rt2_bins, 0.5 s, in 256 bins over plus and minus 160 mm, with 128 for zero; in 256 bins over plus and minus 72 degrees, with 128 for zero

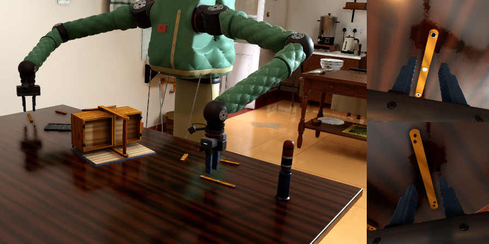R 679 -476 48, 0 0 -100, 88 -48 0, 34. L 697 662 49, 0 0 -100, -100 -4 0, 34. Camera 1955 1449 631, -78 -57 -27, -60 80 5

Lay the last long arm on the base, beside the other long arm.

0 128 128 128 128 128 128 177 127 129 105 128 128 128 196
